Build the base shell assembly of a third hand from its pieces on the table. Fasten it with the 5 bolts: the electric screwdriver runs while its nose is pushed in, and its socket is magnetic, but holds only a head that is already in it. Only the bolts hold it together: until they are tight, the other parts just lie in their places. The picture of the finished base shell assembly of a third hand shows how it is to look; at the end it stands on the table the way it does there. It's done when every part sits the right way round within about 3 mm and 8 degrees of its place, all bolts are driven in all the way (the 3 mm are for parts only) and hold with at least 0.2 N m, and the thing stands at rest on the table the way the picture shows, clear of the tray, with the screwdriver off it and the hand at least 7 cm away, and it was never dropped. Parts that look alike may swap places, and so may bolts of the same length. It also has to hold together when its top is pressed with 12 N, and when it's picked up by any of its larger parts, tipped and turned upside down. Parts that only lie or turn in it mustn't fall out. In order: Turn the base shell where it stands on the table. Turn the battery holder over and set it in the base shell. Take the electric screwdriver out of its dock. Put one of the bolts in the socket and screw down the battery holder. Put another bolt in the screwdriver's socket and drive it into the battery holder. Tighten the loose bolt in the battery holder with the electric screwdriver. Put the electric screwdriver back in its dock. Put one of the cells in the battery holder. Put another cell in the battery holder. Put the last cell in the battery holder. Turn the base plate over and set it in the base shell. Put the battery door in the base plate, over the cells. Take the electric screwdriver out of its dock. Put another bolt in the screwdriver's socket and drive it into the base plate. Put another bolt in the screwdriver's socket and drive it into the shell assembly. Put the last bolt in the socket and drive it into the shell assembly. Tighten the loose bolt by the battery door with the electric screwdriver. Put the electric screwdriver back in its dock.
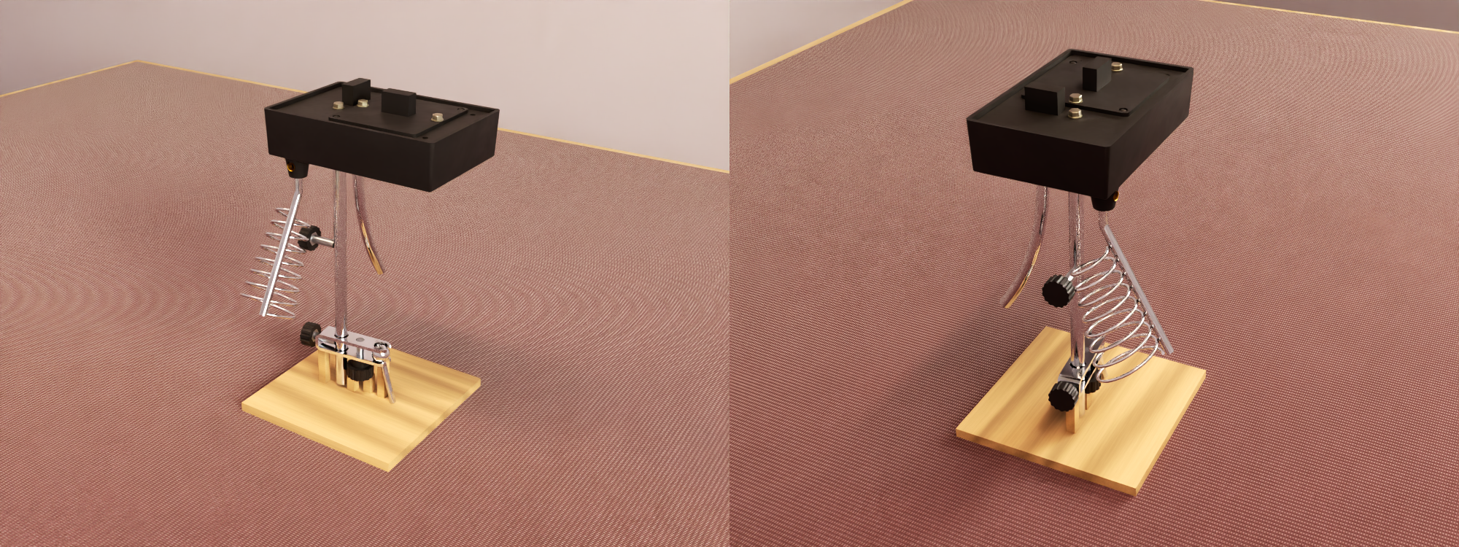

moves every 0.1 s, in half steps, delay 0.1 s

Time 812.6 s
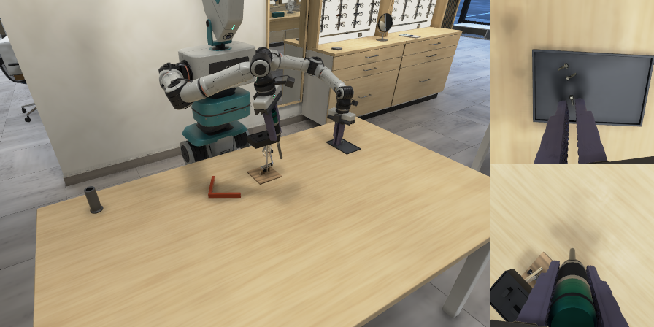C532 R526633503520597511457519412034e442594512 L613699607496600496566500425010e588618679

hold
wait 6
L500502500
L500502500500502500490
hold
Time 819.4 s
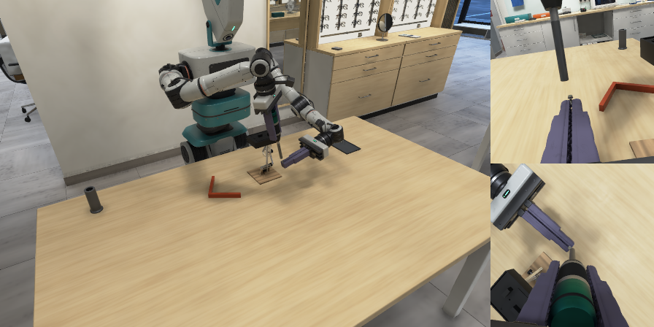C532 R526633503520597511457519412034e442594512 L532666510416524452451500587002e564648613

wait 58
R499500502
R497502503
R496502505
hold
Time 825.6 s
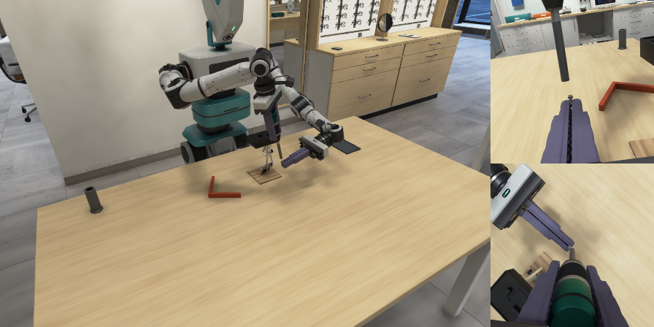C532 R526634504520597511457519412034e442594512 L532666510416524452451500587002e564648613

hold
R500498500
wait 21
R502500501
R503506503500498500500
R504510506
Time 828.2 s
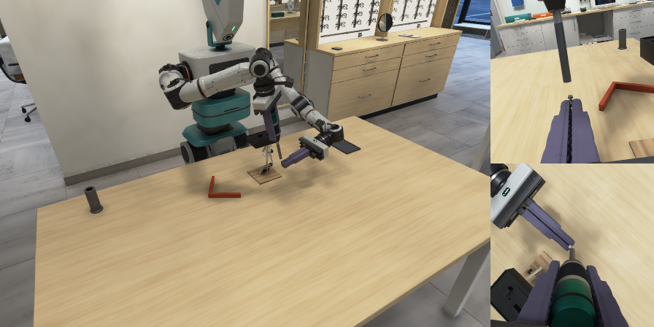C532 R525634504520597511457519412034e442594512 L532666510416524452451500587002e564648613

R506510506
R505508504
R503508503
R500508500 L500498500
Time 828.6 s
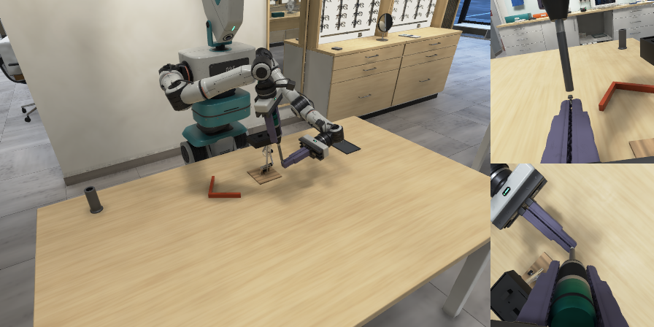C532 R527637505520597511457519412034e442596512 L532666510416524452451500587002e564648613

R500506500
hold
R500502500
R502502501
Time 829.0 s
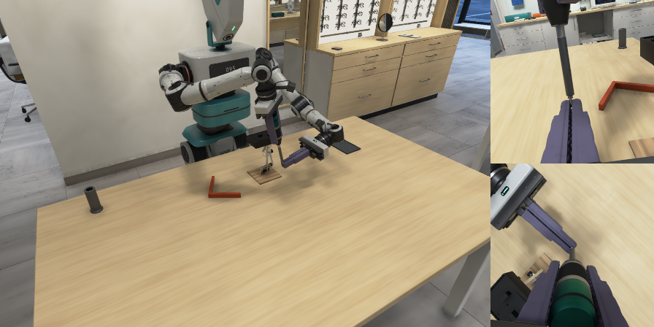C532 R527638505520597511457519412034e442596512 L532667510416525452451500587002e564648613

R503502503
R507502504497500503500
R513500506494500511500
R518498508491500516500
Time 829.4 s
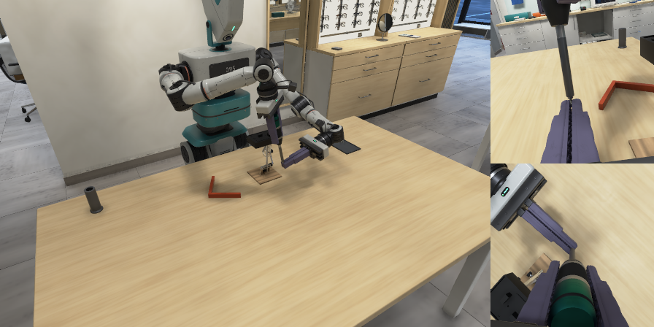C532 R528638506518598510457517411034e443596512 L532667510416525452451500587002e564648613

R519496513487500519500
R517496512487500519500
R516498509490500518500
R511500506494508513500
